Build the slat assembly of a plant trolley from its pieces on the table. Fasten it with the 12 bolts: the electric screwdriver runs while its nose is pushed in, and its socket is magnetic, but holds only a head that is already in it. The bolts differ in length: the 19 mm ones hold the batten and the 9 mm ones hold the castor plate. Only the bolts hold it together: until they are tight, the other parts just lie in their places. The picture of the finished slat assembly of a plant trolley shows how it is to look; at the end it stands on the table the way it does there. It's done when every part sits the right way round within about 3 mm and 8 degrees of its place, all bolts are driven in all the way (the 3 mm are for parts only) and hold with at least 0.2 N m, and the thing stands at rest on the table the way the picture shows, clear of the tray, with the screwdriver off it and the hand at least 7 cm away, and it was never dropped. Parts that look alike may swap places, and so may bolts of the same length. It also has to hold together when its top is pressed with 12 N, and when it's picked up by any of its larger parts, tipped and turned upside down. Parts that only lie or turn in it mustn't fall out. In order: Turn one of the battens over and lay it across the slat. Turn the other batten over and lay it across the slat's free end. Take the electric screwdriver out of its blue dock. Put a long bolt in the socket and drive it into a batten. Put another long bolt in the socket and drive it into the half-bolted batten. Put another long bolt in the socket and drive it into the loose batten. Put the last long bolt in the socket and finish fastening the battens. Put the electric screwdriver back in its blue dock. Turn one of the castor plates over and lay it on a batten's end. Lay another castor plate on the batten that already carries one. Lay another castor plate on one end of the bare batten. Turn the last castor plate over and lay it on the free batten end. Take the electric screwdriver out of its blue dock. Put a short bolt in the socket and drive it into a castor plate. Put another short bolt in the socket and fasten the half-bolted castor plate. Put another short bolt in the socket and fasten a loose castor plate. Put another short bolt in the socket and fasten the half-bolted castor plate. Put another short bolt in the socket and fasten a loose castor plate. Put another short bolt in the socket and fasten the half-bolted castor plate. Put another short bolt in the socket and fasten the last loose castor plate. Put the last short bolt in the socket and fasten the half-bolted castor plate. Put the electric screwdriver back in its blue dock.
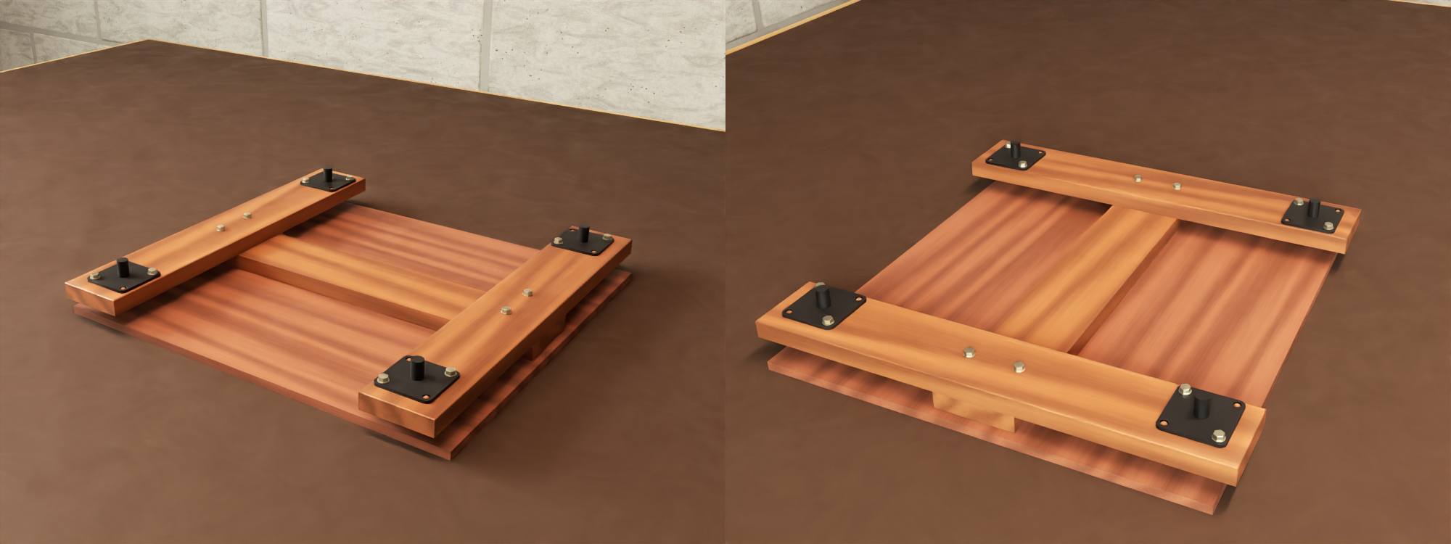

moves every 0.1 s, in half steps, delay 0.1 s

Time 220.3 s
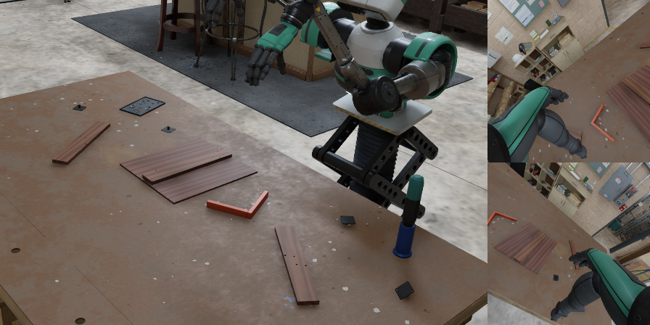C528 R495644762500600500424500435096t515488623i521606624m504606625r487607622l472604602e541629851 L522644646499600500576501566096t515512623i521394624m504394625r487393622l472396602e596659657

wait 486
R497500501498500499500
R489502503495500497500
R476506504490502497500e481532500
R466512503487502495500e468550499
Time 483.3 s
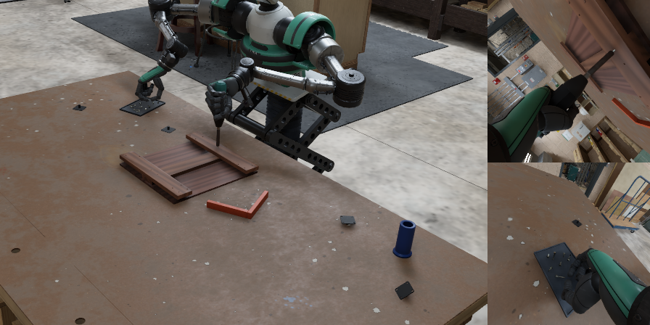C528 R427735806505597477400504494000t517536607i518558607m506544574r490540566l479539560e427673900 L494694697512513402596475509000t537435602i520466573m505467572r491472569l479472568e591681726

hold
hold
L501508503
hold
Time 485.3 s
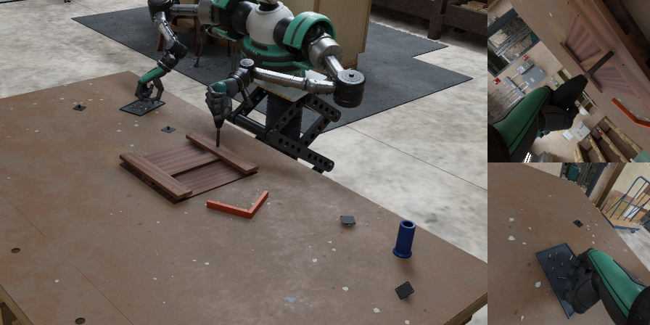C528 R427735804505597477400504493000t517536607i518558607m506544574r490540566l479539560e427673899 L494695697512513402596475509000t537435602i520465573m505467572r491472570l479472568e592681726

R499514486 Ll498489478
R499516495
R500514500
R500508500 L501508503
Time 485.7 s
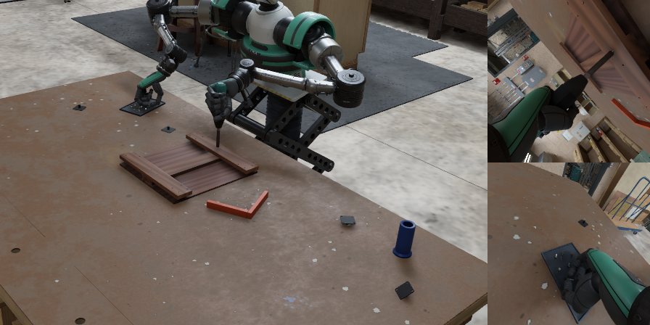C528 R427739802506597478400504492000t517536607i518558607m506544574r490540566l479539560e426675896 L494695697512513402596475509000t537435602i520465573m505467572r491472570l479473568e592681726

Rt500500499
R500504500500498500500t500502498i500498499m500500499r500500499l500501498 L499508502
Rt501503498i501497499m500500497r500500497l501500497
R502502501500500500500l501500497 L499508502
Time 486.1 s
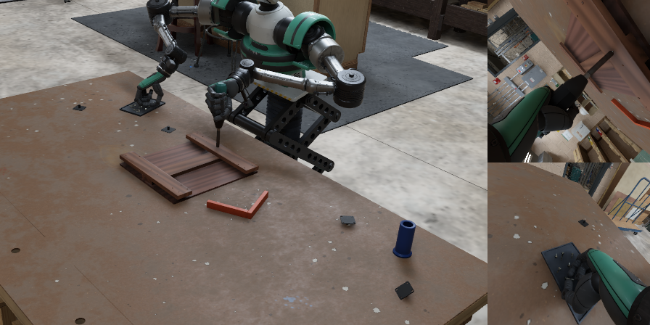C528 R427739802505597477400504492000t517537605i519557607m506544574r490540566l479539559e426675896 L494695697512513402596475509000t537435602i520465573m505467572r491472570l479473568e592682726

Ri500498500m500500497r500500497l501500497 Ll499489478
Rt500497502i499502502m500500502r500500502l500500502
Ri499503502l500500502
Ri499504503 L499508502
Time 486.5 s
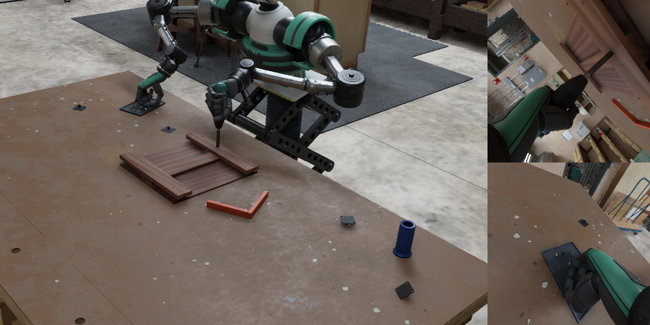C528 R427739802505597477400503492000t518538605i519555606m506543572r491540564l479539557e426675896 L494695697512513402596475509000t537435602i520465573m505467572r491472570l479472568e592682726

R498504499t499499501m500500502r499500501l500500502 Lr498487478
Rt499499501i499504502
R498506499t499504501i500497502r500500501l500500501
Ri500496501
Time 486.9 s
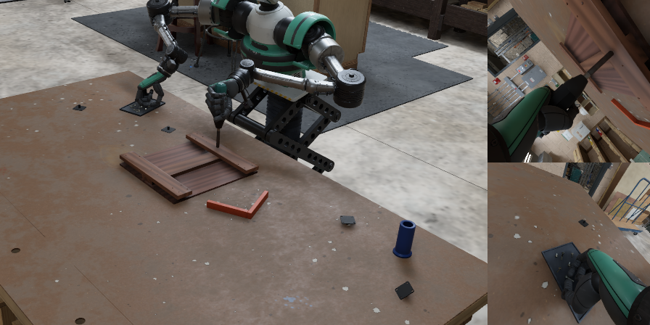C528 R427739802505597477400503491000t518537606i519557607m506543574r490540566l479539560e426675896 L494696697512513402596475509000t537435602i520465573m505467572r491472569l479472568e592682726

L499510502
Rt500504500i500496500 Li501492480
Rt500500499i500499499r500500499 L499508502
Rt501502498i501497498m500500497r500500497l500500498
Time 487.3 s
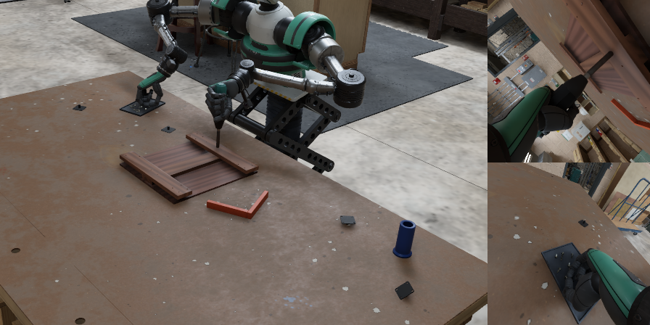C528 R427739802505597477400503492000t517541606i519553608m506543574r490540566l479539560e426675896 L494696697512513402596475509000t537435602i519465573m505467572r491472569l479472568e592682726

Li502492480
Rm500500497r500500497l501500497
Rm500500497r500500497
Rm500500497r500500497l501501497 L499508502
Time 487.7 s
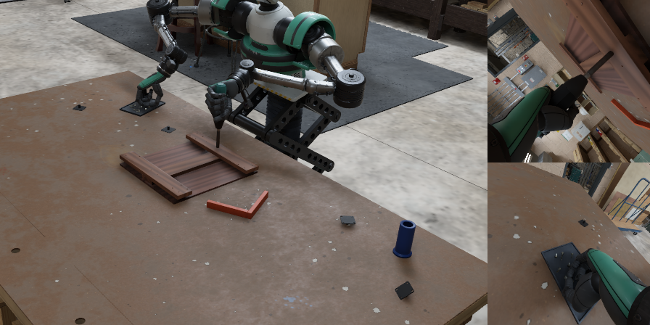C528 R427739802505597477400503492000t518540605i520553607m506543571r490540563l479539557e426675896 L494696697512513402596475509000t537435602i519466573m505467572r491472569l479472568e592682726

Rm500500497r500500497
Rm500500497r500500497l500500498
Rm500500497r500501498l500500498
Rl500501498 L499508502l498489479
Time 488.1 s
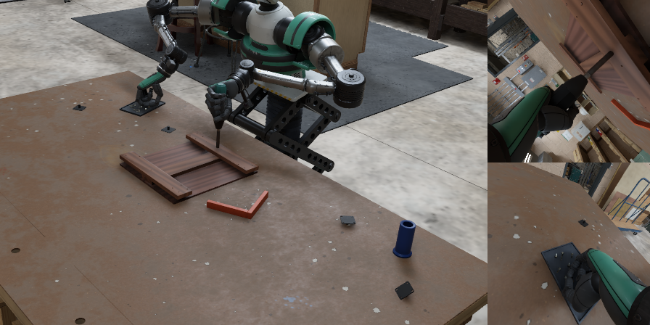C528 R427739802505597477400503492000t518540605i520553607m506543567r491540560l479540554e426675896 L494696697512513402596475509000t537435602i519466573m505467572r491472569l479472568e592682726

Rm500501498r499501499
Rr499501499l500501499
L499508502r499487479
Rr500501499
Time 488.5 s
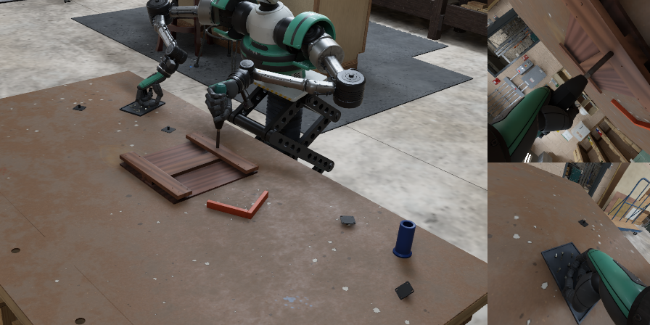C528 R427739802505597477400503492000t518540605i520553607m506544564r490541558l479541552e426675896 L494696697512513402596475509000t537435602i519466573m505467572r491472569l479473568e592682726

L499508502
hold
hold
hold
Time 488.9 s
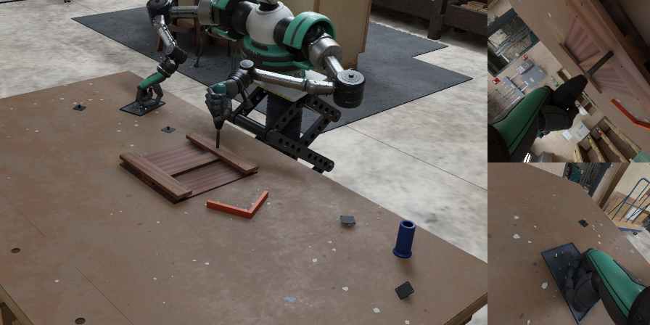C528 R427739802505597477400503492000t518540605i520553607m506544564r490542557l479541552e426675896 L494696697512513402596475509000t537435602i519466573m505467572r491472570l479473568e591682726

hold
Ll499489478e501522505
hold
hold
hold
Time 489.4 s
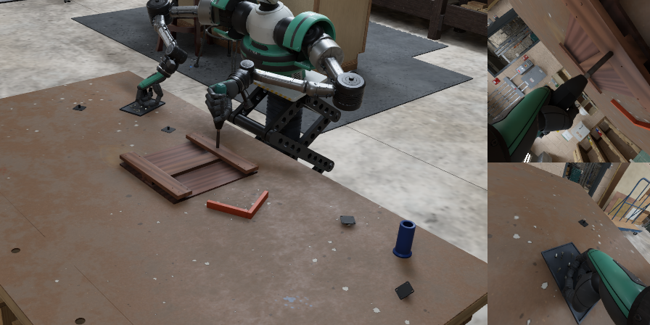C528 R427739802505597477400503492000t518540605i520553607m506544564r490542557l479541552e426675896 L494696697512513402596475509000t537435602i519465573m505467572r491472570l479473568e592684727

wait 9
Ll499489479
hold
hold
hold
hold
hold
Ll498489479
hold
hold
hold
hold
R500502500 L499508502503500499500
R500496500 L498506496505500499500
R503486499 L497504493507500500500l499489479
R501474498 L499504495508500498500r498487478
R500468500 L498504492510500499500
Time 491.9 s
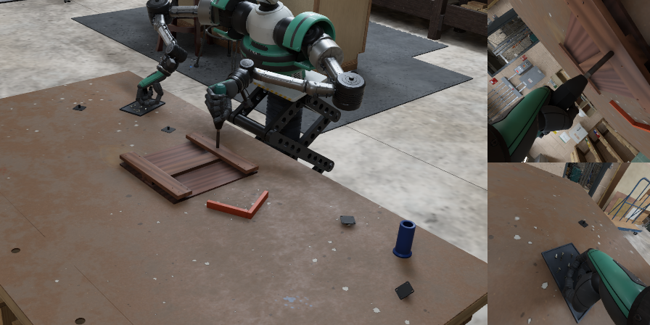C528 R427737802505597477400504492000t518540605i520553607m506544564r490542557l479541552e426675896 L493696696512516402596474508000t537435602i519466573m505467572r491472570l479472568e592684727

R500468500 L497506489513500498500
R500474500 L498508485515500498500
L497508482518500497500
L495508481518500497500
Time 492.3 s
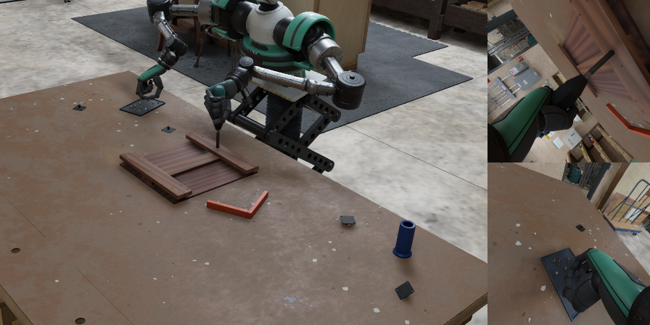C528 R427731802505597477400503492000t518540605i520553607m506544564r490542557l479541552e426673897 L493697692513525404596472506000t537435602i519465573m505467572r491472570l479472568e591683726

L494510483518502497500
L496510484517500499500
L497510482517500499500
L496508484517500499500
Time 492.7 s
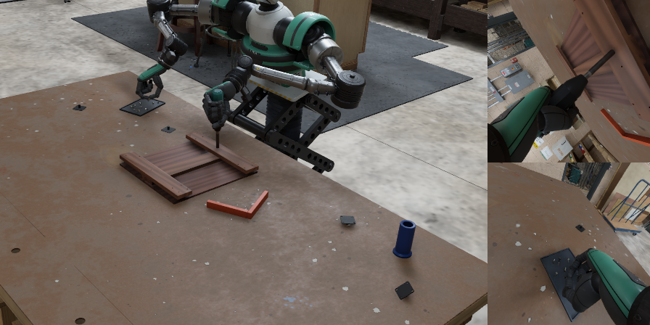C528 R427731802505597477400504492000t518540605i520553607m506544564r490542557l479541552e426673897 L492700689513536408595470502000t537435602i519465573m505467572r491472570l479472568e591682726

L498506485515500498500
L498502487514500499500r499487478
L498498487514500499500
L499492486513500498500i502492480
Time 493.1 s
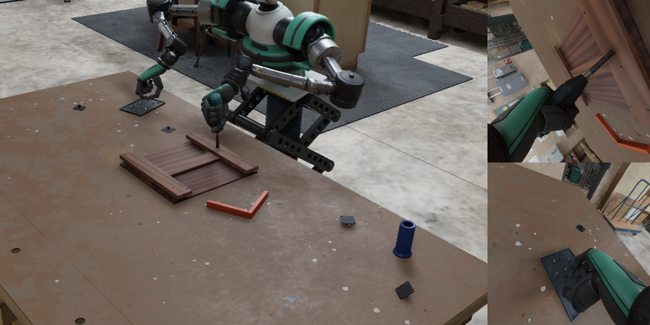C528 R427731801505597478400504492000t518540605i520553607m506544564r490542557l479541552e426673897 L492702685514545412595468498000t537435602i519465573m505467572r491472570l479472568e590682726

L500486488513500498500
L500486493512500500500
hold
L500496500
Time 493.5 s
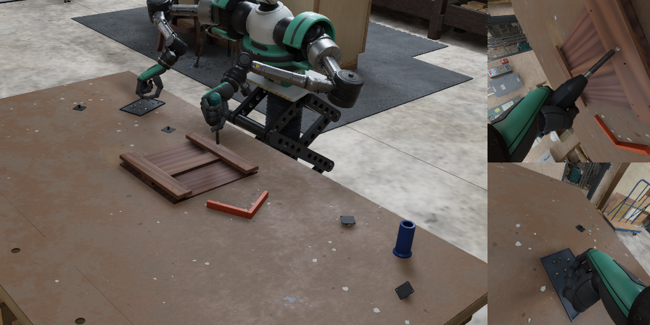C528 R427731801505597477400504492000t518540605i520553607m506544564r490542557l479541552e426673897 L491700683514551415594467496000t537435602i520465573m505467572r491472570l479472568e588681725

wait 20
Lr498487479
hold
hold
hold
hold
hold
hold
Ll498489479
hold
hold
hold
Rt500502500
hold
